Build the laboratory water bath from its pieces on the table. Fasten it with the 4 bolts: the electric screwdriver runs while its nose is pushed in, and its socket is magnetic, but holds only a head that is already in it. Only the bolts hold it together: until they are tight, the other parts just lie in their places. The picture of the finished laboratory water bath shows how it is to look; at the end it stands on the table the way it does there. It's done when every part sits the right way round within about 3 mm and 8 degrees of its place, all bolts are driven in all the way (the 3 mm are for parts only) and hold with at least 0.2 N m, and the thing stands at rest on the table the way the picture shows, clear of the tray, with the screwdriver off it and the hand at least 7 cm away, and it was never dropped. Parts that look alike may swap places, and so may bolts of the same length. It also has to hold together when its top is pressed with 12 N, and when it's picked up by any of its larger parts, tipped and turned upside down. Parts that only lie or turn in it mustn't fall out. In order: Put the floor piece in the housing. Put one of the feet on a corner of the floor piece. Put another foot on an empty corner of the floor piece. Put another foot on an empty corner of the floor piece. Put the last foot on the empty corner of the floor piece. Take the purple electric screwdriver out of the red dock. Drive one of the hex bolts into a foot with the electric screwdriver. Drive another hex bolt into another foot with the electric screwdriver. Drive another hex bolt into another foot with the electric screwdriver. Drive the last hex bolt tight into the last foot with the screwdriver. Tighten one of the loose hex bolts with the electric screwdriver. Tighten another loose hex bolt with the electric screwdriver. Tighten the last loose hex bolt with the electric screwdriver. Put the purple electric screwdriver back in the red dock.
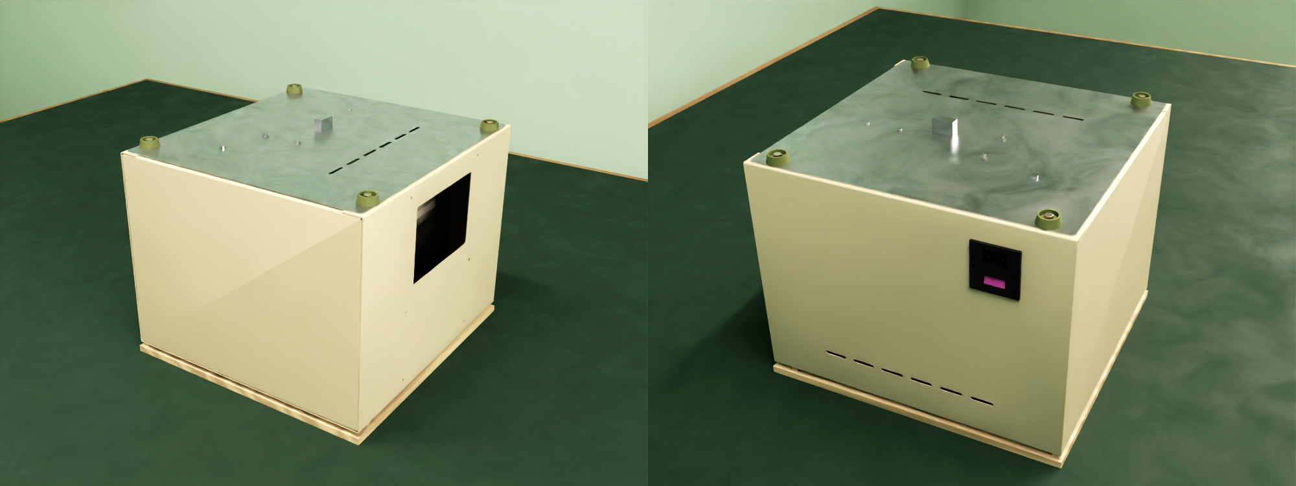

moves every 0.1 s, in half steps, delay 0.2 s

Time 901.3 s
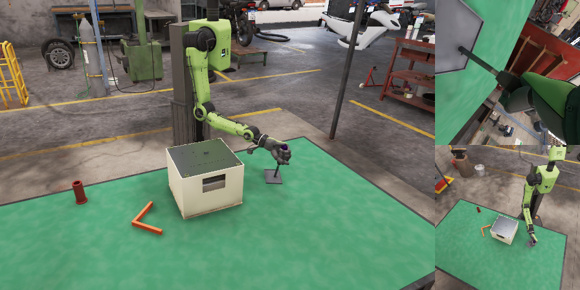C530 R576681528528515405594515530000t535564602i520538567m506537567r491534561e481654607

R510500501
R507498501
R503498503
R500494503500500500500
R499490504
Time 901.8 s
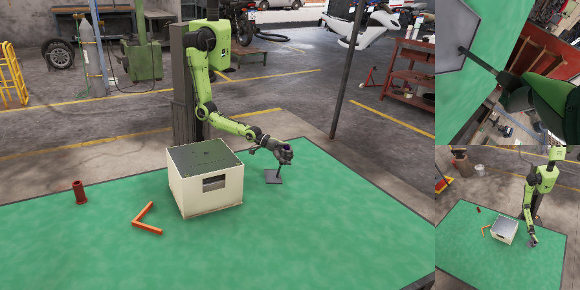C530 R578681528528515405594515530000t535564602i520538567m506537567r491534561e483654607

R499484504
R503484503
R511484503
R517486506
R514490506
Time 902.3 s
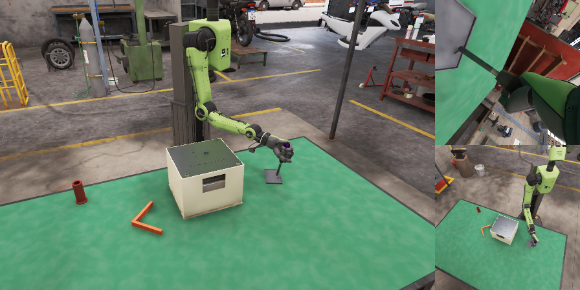C530 R579677529528514405594515530000t535564602i520538567m506537567r491534561e484654608

R504496504501500501500
hold
hold
hold
hold
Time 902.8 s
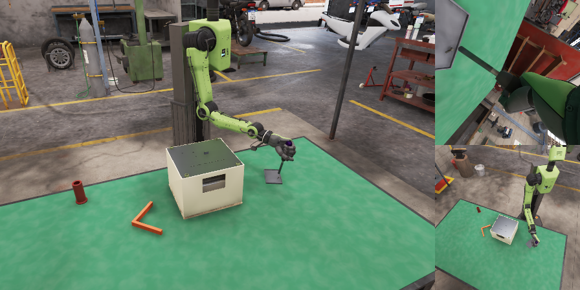C530 R580676529528515405594516531000t535564602i520538567m506537567r491534561e485654608

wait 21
Rr499509492
hold
hold
Rm499508494
hold
hold
hold
hold
hold
Rm500508495
hold
hold
hold
hold
hold
hold
Rm500508495
hold
hold
Rr500510493
R497504497
R492512489500502497500m501508494
R492514489
R497510497
